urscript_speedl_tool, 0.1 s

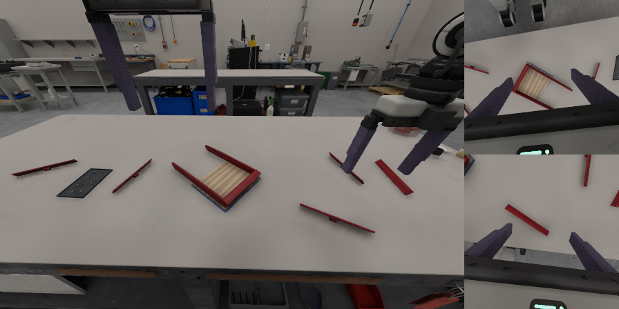R 353 244 291, 0 100 0, 100 0 -3, 128. L -105 82 276, 0 100 0, -100 0 3, 128. Base. Camera 430, 0 57 82, 100 0 0

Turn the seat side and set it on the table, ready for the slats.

speedl(in_tool([0.000, 0.000, 0.000, 0.00, 0.00, 0.00]), a=5) # right
rq_move(0) # right
speedl(in_tool([0.000, 0.000, 0.000, 0.00, 0.00, 0.00]), a=5) # left
rq_move(6) # left
set_base([0.000, 0.000, 0.00])
